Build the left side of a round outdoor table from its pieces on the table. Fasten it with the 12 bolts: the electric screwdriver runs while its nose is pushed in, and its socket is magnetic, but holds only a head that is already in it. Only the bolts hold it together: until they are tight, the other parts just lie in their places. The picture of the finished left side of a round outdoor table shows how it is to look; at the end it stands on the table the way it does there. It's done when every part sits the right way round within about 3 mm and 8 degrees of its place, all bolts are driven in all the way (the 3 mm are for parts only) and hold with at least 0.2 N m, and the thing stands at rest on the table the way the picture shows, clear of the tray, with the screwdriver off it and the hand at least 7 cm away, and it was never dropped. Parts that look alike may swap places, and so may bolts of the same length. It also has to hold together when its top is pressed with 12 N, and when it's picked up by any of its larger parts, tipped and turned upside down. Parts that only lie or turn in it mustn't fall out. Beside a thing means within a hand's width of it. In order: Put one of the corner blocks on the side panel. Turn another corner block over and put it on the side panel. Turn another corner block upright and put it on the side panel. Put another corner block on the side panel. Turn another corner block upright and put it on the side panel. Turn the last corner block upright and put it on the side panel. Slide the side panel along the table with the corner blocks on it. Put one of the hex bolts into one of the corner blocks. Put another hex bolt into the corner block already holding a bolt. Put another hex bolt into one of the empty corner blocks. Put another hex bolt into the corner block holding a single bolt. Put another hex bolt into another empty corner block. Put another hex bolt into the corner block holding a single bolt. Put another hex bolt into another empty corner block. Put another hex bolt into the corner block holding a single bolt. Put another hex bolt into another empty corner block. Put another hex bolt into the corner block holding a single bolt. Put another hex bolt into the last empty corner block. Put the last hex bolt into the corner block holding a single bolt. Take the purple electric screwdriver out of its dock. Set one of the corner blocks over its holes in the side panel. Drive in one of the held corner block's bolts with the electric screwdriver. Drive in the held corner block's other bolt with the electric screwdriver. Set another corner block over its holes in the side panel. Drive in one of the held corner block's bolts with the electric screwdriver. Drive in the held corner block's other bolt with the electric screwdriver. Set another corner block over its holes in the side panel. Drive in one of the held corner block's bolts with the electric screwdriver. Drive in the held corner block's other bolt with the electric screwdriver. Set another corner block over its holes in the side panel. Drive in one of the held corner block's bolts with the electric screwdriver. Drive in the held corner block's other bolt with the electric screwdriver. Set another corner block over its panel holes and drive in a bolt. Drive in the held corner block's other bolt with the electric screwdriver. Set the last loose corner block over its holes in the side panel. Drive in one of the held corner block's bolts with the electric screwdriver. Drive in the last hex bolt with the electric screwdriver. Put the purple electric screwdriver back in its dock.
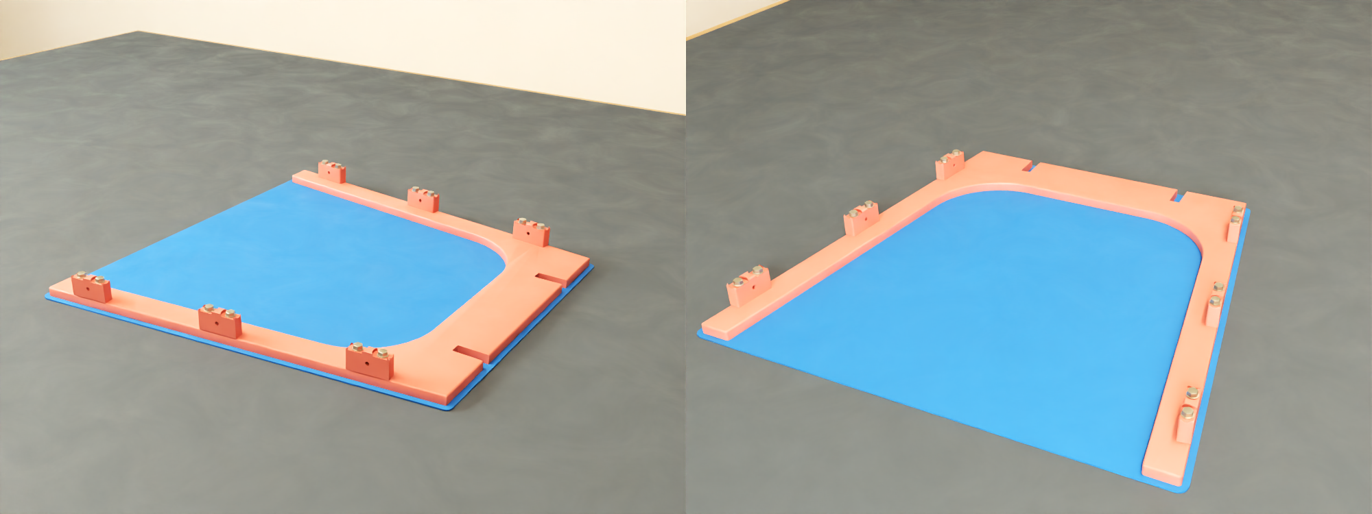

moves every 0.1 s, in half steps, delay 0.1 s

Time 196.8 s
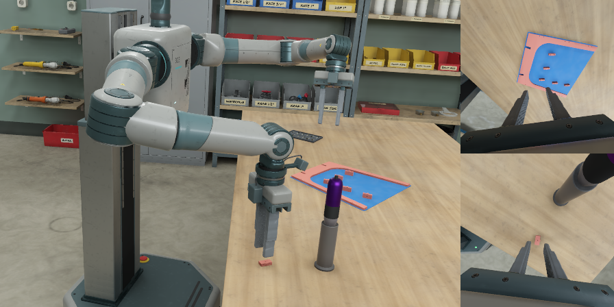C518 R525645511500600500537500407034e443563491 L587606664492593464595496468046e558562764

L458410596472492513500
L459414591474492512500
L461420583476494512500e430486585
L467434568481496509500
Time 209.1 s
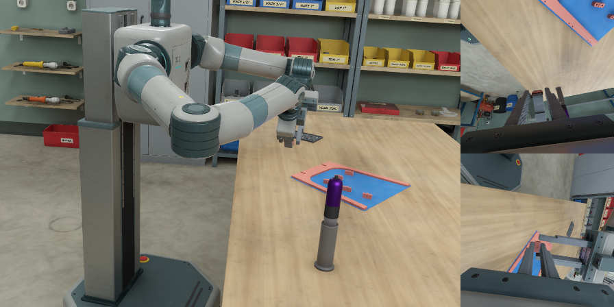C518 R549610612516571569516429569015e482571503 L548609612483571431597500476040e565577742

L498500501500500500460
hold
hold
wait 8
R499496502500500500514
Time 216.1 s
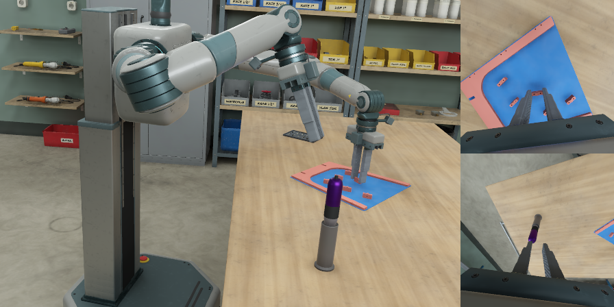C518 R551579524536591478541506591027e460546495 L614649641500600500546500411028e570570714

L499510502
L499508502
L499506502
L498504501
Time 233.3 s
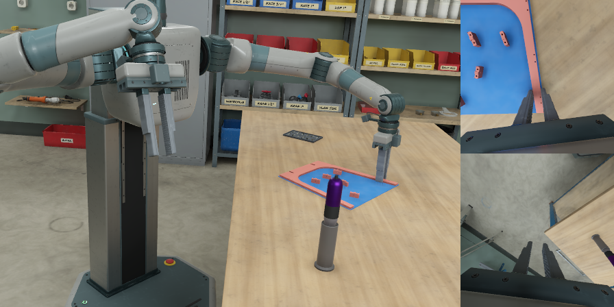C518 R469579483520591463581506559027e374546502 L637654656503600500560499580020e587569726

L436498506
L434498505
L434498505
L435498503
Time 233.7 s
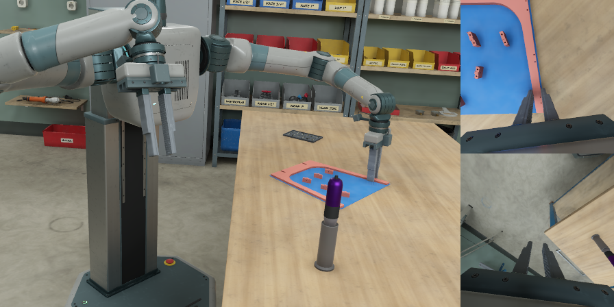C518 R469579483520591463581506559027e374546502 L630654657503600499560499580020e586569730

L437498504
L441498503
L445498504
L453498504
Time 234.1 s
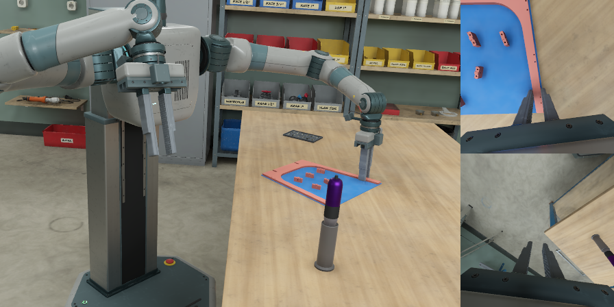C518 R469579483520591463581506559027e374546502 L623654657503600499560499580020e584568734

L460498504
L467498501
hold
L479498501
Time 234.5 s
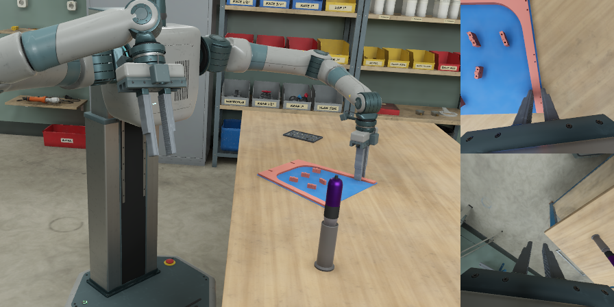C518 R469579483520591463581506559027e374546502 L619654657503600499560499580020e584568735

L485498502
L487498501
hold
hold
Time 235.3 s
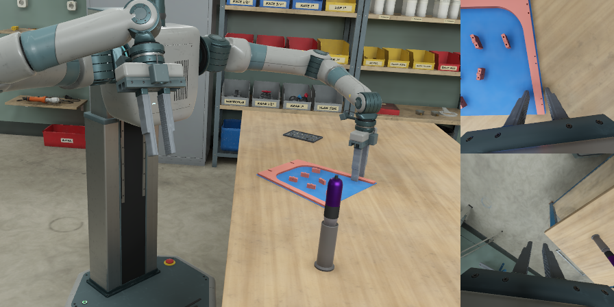C518 R468579483520590463581506559027e374546502 L618654658501600500560500580041e584568735

hold
hold
L498498499
hold
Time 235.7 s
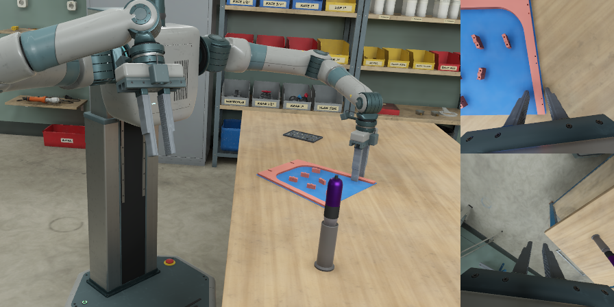C518 R468579483520591463581506559027e374546502 L618654657500600500560501580041e584568735

hold
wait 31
L499494502e503492495
L499486502
L499468502
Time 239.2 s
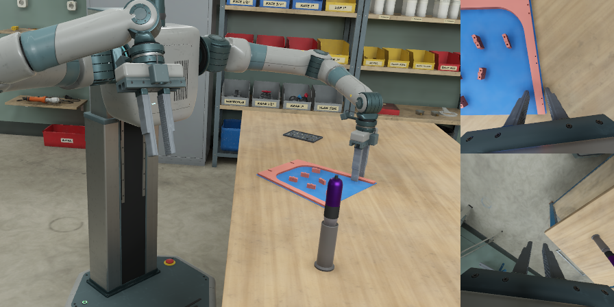C518 R468579483520590463581506559027e375546502 L618654657500600500560500580041e584568734

L498448499
L492428500500494500500
L482416497500480500500
L466412495500460500470
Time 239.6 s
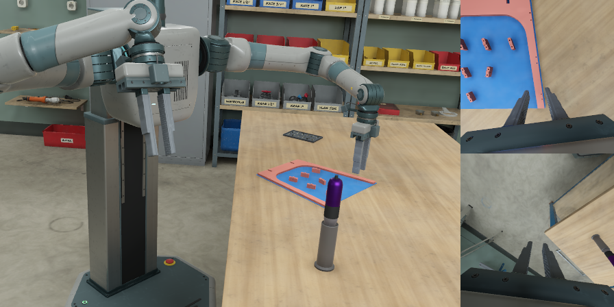C518 R468579483520591463581506559027e375546502 L617645657500600499559501581041e584565735

L452416493500436500500
L437426489502416501500
L425434486502398501500
L419442485502394501500e501482496
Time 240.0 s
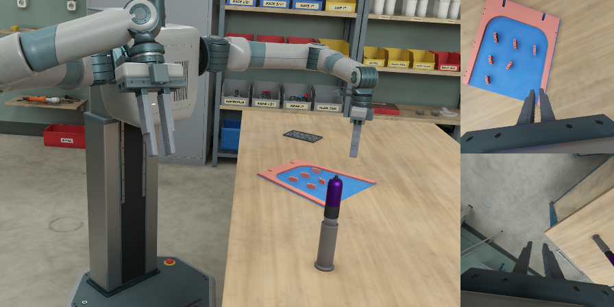C518 R468579483520590463581506559027e375546502 L610632656500600500525500597011e583562738

Re502498499 L424448484500396500500
L433458486499412502500e503484495
L449472490499432502500
L464480495499454502500
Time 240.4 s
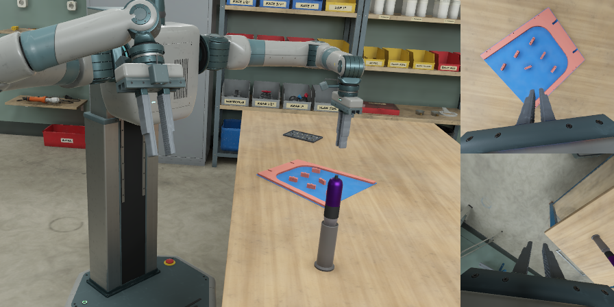C518 R468579483520591463581506559027e374546502 L598624653501600500469500595011e583560738

hold
hold
hold
hold
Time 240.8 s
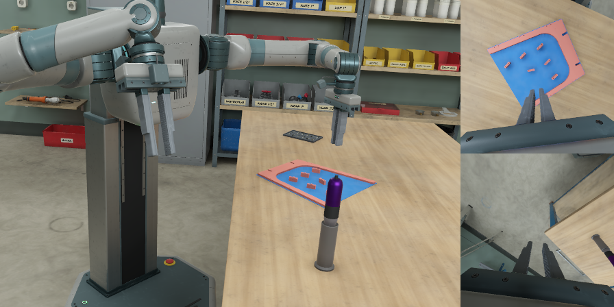C518 R468579483520591463581506559027e374546502 L595622653500600500456500590011e583558738

hold
hold
B499502505
B496506518
B492512536
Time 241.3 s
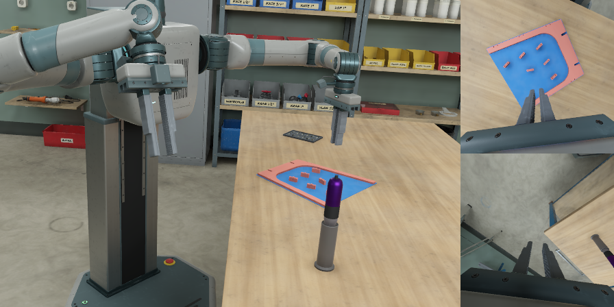C518 R470579484521591463580506560027e375546502 L595622655500600500455500589011e583558739

B488517550
B486520558
B486520559
B488517552
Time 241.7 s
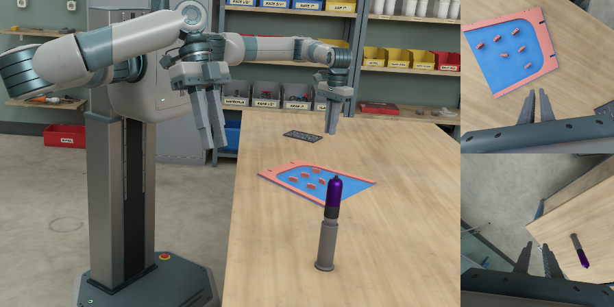C518 R498579501526590466570506571027e398546504 L595622689500600500441500581011e572558767

L497496495 B491512538
B495506520
B498504513
B498508522
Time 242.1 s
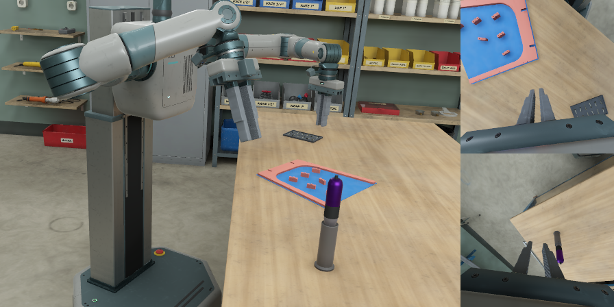C518 R513579514529590469563507578027e418546508 L592622710500600499434500575011e559558789

B495515539
B493520552
B492523558
B492523558
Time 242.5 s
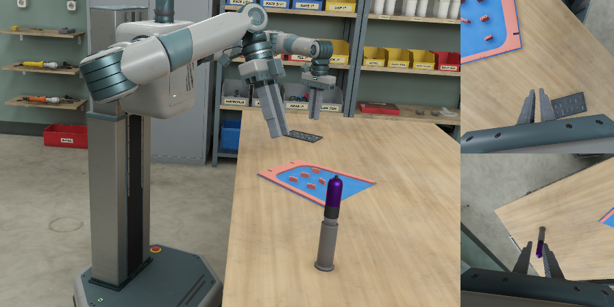C518 R534579532533591473552506585027e436546513 L587622737500600500425500566011e547558807

B493519550
B495513536
B497506518
hold
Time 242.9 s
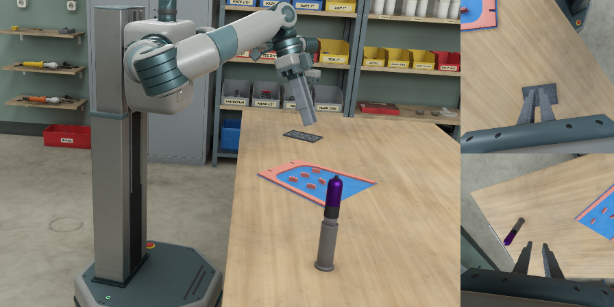C518 R553579555536590477541507591027e461546524 L579622765500600499417500556011e528558831

hold
hold
hold
hold
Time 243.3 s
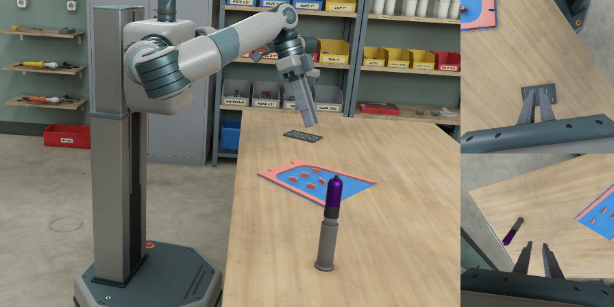C518 R553579554536591478541506591027e463546524 L579622764500600500417500556011e526558832

hold
hold
hold
hold
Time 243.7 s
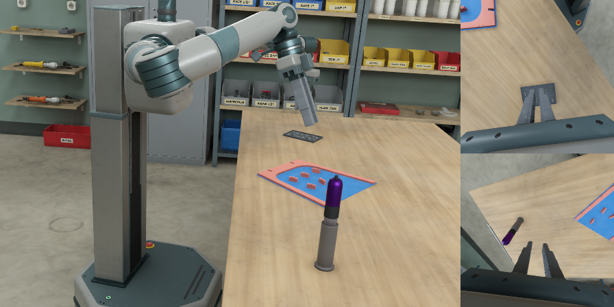C518 R553579554536590478541506591027e463546524 L579622764500600500417500556011e526558832

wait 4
L498502499
L498510501
L499520502
L499528502
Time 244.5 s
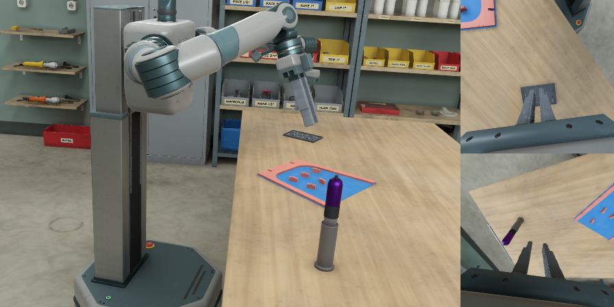C518 R553579554536590478541506591027e462546524 L579622764500600500417500556011e526559832

L499530502
L499530502
L499524502500498500500
hold
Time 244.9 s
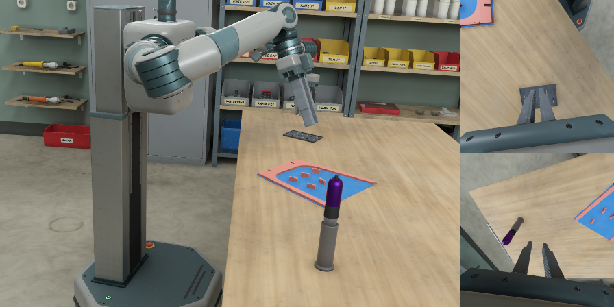C518 R553579554536591478541506591027e462546524 L579627764500600500417500556011e526560832

hold
L498500499
hold
hold
hold
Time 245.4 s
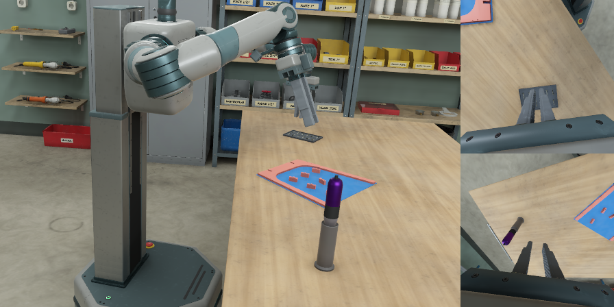C518 R553579554536590478541506591027e462546524 L579629764500600500416500555011e526561832

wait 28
L498500501498500501500
L501502502493500504500
L505504505485502510500
L508508508475502516500
L513510512465502524500
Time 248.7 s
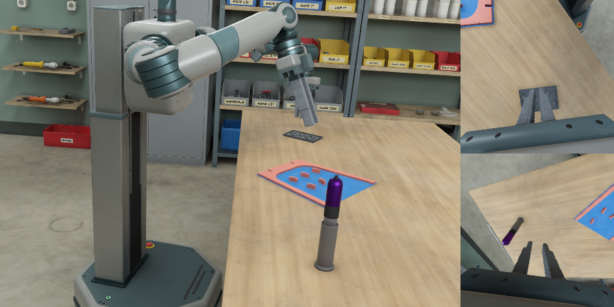C518 R553579554536590478541506591027e462546524 L579630765496600495417499556011e526561833

L517512515457502530500
L521512516452502533500
L523510516448502534500
L523512514448502532500
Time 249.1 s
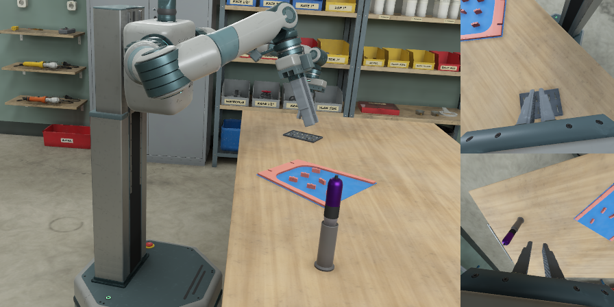C518 R553579554536590478541506591027e462546524 L582632767479593471418499557011e524563834

L521516516451502530500
L517524513458502526500
L513536512468500520500
L509544506477500515500
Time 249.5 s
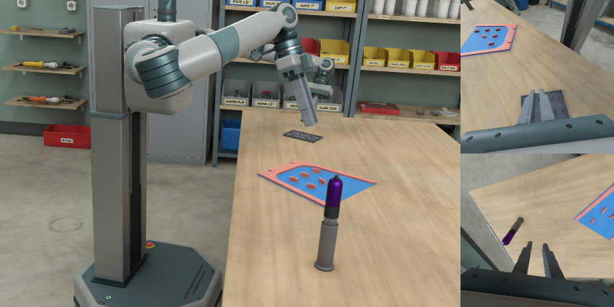C518 R553579554536590478541506591027e462546524 L586636770463577448419500558011e529568830

L503550505
L499548502
L498538499
L498526499
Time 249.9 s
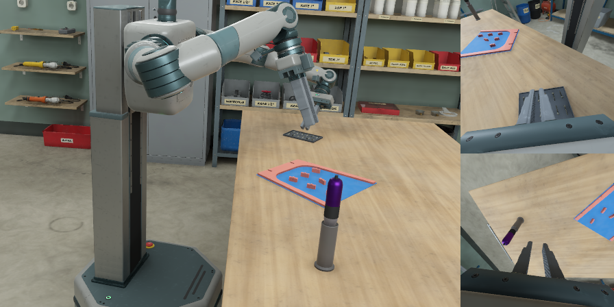C518 R553579554536590478541506591027e462546524 L587644771459571442418500558011e532574826

L498514499
hold
L498500499500500500500
hold
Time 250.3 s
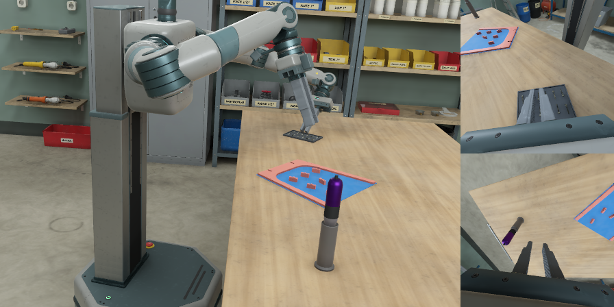C518 R553579554536590478541506591027e462546524 L587647771459571442418500558011e533576825

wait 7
L498500499
L496506499500502500500
L496512499
L496518499
L498520499500502500500
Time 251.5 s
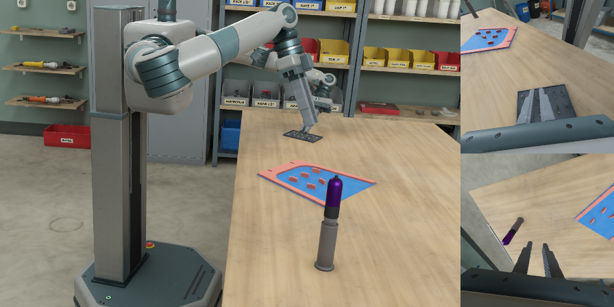C518 R553579554536590478541506591027e462546524 L587648770459571442419500558011e533576825

L498518499
L500514500
L500510500
L498506499
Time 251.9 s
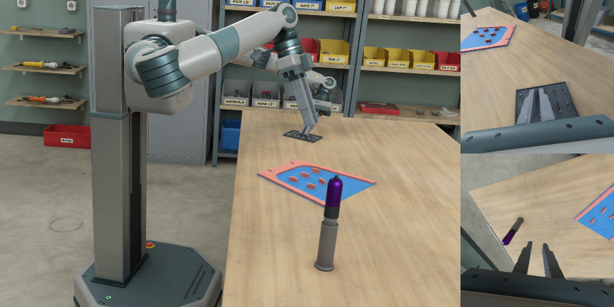C518 R553579554536590478541506591027e462546524 L587651770458571443419500559011e534578824

hold
L498502499
L498502499502500499489
hold
hold
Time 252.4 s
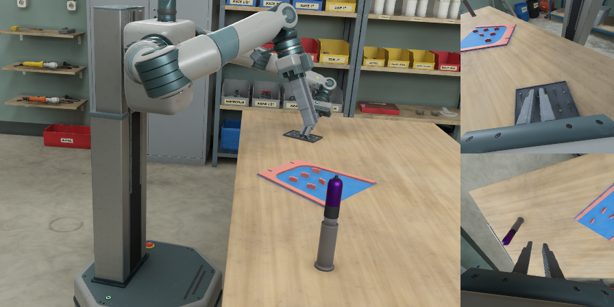C518 R553579554536590478541506591027e462546524 L587652770458571443419500559007e534578823

L498502499500500500500
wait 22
L498496499e505494497
L498490499
L497472497
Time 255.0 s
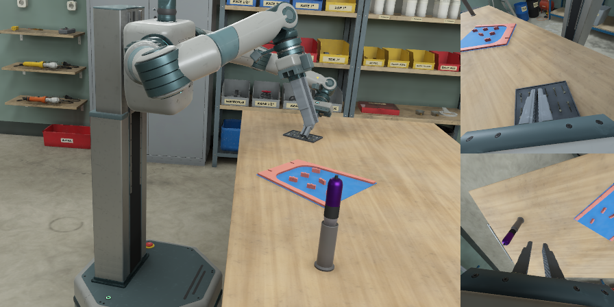C518 R553579554536590478541506591027e462546524 L587652770458571443419500559006e534578823

L497448495499502498500
L494432482495508488500
L493426463489516478500
L490436435481530464500
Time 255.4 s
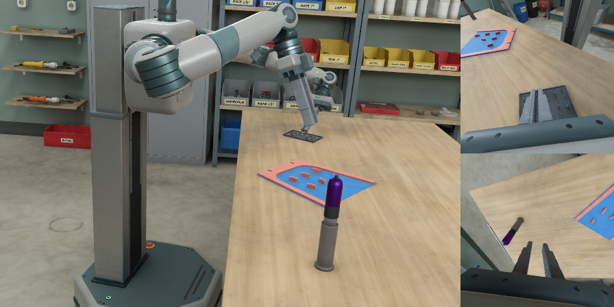C518 R553579554536590478541506591027e462546524 L587644769459572443421504561006e533574825

L490456406473542447500
L488472383469552436500
L486482368468558427500
L485484363469562421500
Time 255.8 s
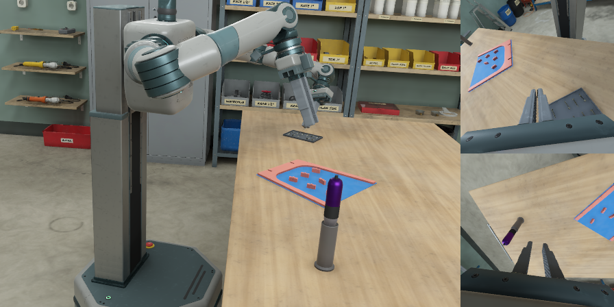C518 R553579554536591478541506591027e462546524 L585637753467575442444534575006e530572828

L485486362470564419500e508508492
L485486362472564418500
L486488360477566417500
L486490358480566418500
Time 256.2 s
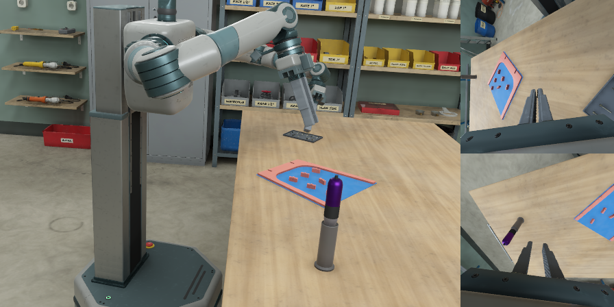C518 R553579554536591478541506591027e462546524 L583635730481577440496561579006e531573827

L487490356485566417500
L486488358489566416500
L484488357491566417500
L483488361495566418500e560520431
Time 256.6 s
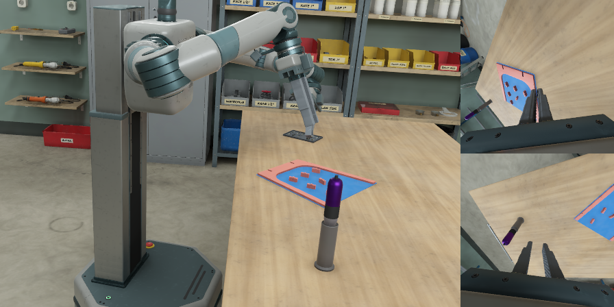C518 R553579554536591478541506591027e462546524 L581633707495579438553554565006e537577821

L485492363498564421500
L487502379503558428500
L490516398503548441500
L495532426503532457500
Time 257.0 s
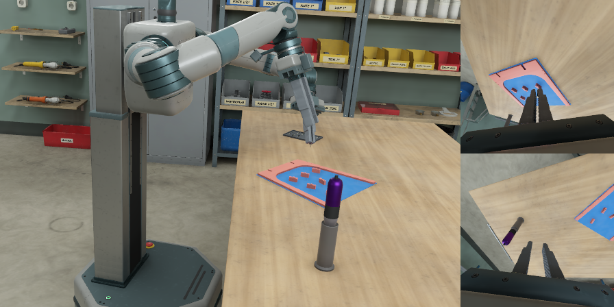C518 R553579554536591478541506591027e463546524 L579633685507578438590522538006e547581809

L496548453500520475500
L498548475499510487500
L499542487
L497528495
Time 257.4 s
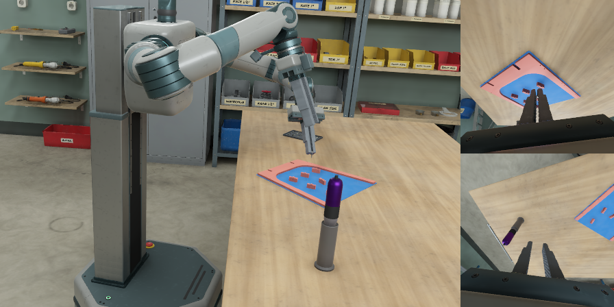C518 R553579554536591478541506591027e463546524 L579640676511577437596508527006e551586802

hold
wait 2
L499500502
hold
hold
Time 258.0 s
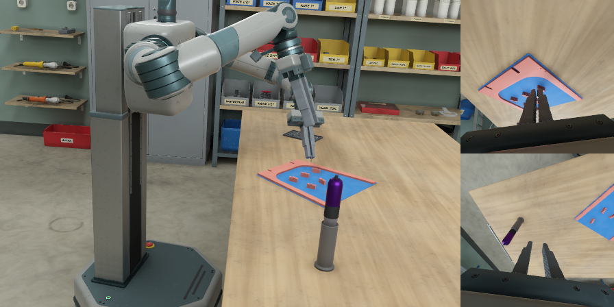C518 R553579554536591478541506591027e462546524 L579643676511577437596508527006e550588801

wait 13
L499498498
L501498490
L505500481
L509500475499500502500
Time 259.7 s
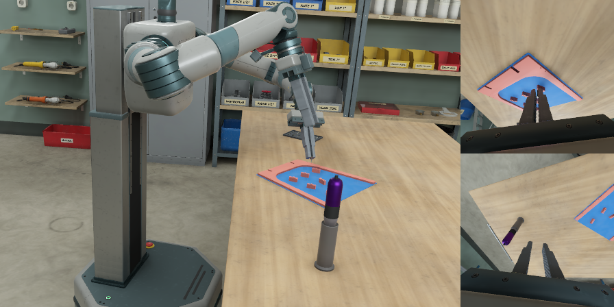C518 R553579554536590478541506591027e463546524 L579643675511577437596508527006e551589800

L509502475
L505504483
L503508490
L500510494
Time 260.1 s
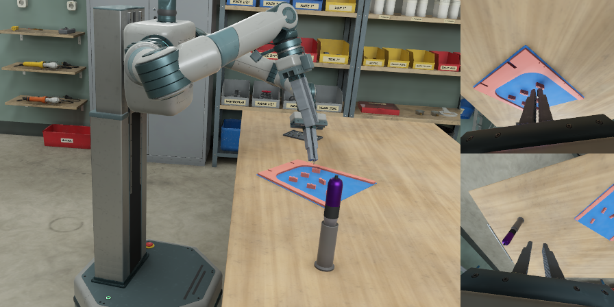C518 R553579554536591478541506591027e463546524 L580644671510577437596509527006e553590796

L499512496
L501514496e503502490
L501514496
L501510498
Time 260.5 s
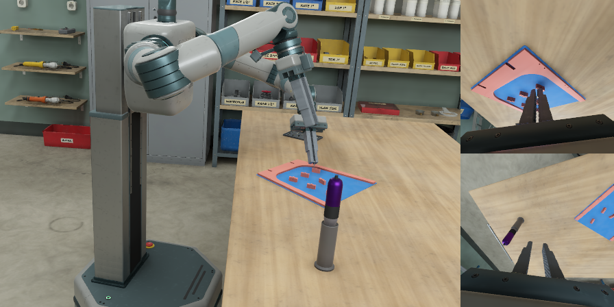C518 R553579554536591478541506591027e462546524 L581646670510577437596509527006e553591795

hold
L498502501
hold
hold
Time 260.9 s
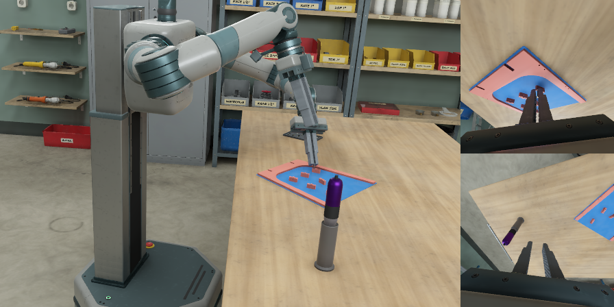C518 R553579554536591478541506591027e462546524 L581648670511577437596509527006e553591795

hold
hold
L499498502
L499500502
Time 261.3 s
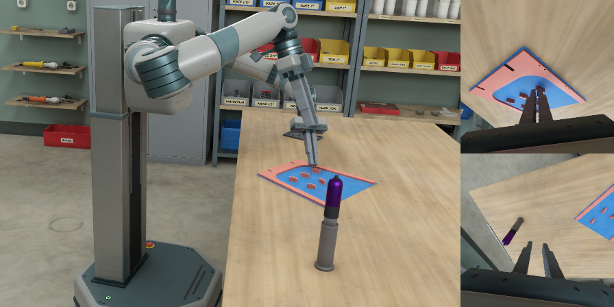C518 R553579554536591478541506591027e462546524 L581648670511577437596509527006e553591795

L499502502
L498504501
L498504501
hold
